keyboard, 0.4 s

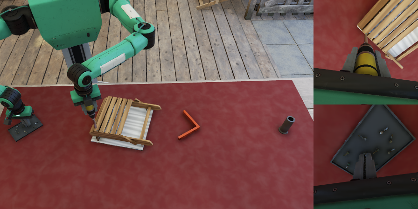R -665 1121 790, 0 100 1, -100 0 -7, 2. L -281 894 705, 0 100 0, 92 0 38, 34. Base. Camera 1136, 1 77 64, 100 -1 0

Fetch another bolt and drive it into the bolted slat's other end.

R> d6 r17 s1 q2 l2 x2 L> x34
